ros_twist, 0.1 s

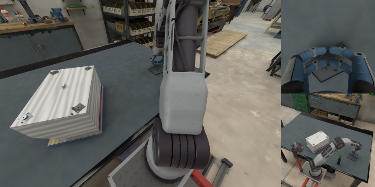R 781 -446 23, 7 -8 -99, -63 -78 2, 6, tips 18 -11 130, 18 11 131, -18 11 131, -18 -11 130. Base. Camera 311 138 429, 53 -45 -72, -65 -76 0

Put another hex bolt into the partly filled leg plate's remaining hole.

twist: {linear: {x: -0.010, y: -0.025, z: -0.014}, angular: {x: 0.02, y: -0.07, z: -0.17}}
gripper: {position: 0.006}
thumb: {thumb_x: 0.000, thumb_y: 0.000, thumb_z: 0.000}
index: {index_x: 0.000, index_y: 0.000, index_z: 0.000}
middle: {middle_x: 0.000, middle_y: 0.000, middle_z: 0.000}
ring: {ring_x: 0.000, ring_y: 0.000, ring_z: 0.000}
cmd_vel: {linear: {x: 0.000, y: 0.000}, angular: {z: 0.00}}
